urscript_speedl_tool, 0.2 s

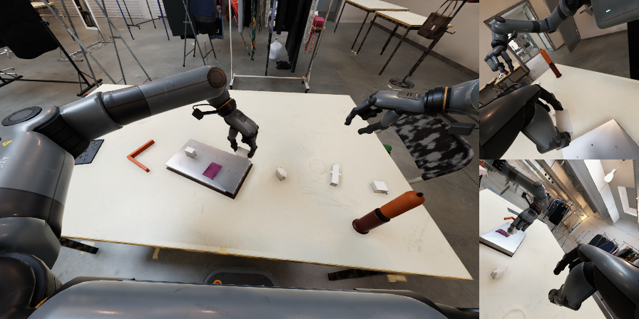R 348 300 381, -25 94 23, -70 -34 63, 15, tips 16 24 124, 26 69 125, 6 44 75, -13 40 66. L 14 396 366, 2 99 -12, -93 7 37, 22, tips 16 -20 123, 26 -71 125, 6 -45 63, -14 -43 56. Base. Camera 541, 0 77 64, 100 0 0

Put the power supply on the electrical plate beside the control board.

speedl(in_tool([0.000, 0.000, 0.000, 0.00, 0.00, 0.00]), a=5) # right
rq_move(213) # right
set_thumb([0.000, 0.000, 0.000]) # right
set_index([0.000, 0.000, 0.000]) # right
set_middle([0.000, 0.000, 0.000]) # right
set_ring([0.000, 0.000, 0.000]) # right
speedl(in_tool([-0.072, 0.208, 0.031, -0.21, 0.98, -0.25]), a=5) # left
rq_move(236) # left
set_thumb([0.000, 0.000, 0.000]) # left
set_index([0.000, 0.000, 0.000]) # left
set_middle([0.000, 0.000, 0.000]) # left
set_ring([0.000, 0.000, 0.000]) # left
set_base([0.000, 0.000, 0.00])
